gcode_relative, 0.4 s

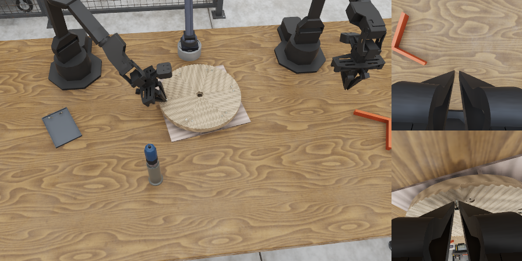R 287 -120 819, 0 55 -84, -100 4 2, 6. L 400 469 957, 10 0 -100, -1 -100 -1, 6. Camera 1031 -111 1744, -54 8 -84, 11 99 2

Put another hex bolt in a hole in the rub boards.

T1 G91 G1 X0.0 Y1.5 Z-1.4 A-0.1 B0.1 C0.1 S0.0
T2 G91 G1 X0.0 Y0.0 Z0.0 A0.0 B0.0 C0.0 S6.3
